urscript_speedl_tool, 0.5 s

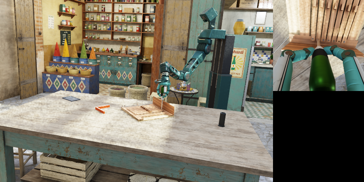R 238 466 1826, -4 100 1, -7 -2 100, 23, tips 0 -19 151, 18 11 151, -17 10 151. Base. Camera 605, 1 23 97, 100 -5 0

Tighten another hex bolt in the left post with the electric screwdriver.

speedl(in_tool([0.005, 0.009, -0.005, 0.00, 0.00, 0.00]), a=5)
rq_move(241)
set_thumb([0.000, 0.000, -0.002])
set_index([0.000, -0.002, -0.002])
set_middle([0.000, 0.000, 0.000])
set_base([0.000, 0.000, 0.000])
